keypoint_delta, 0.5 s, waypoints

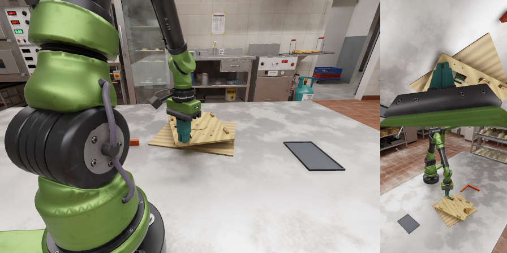R -22 264 483, -1 100 0, -76 0 65, 5. Camera 314, -1 43 90, 100 1 0

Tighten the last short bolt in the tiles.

R499502501496500491503500509
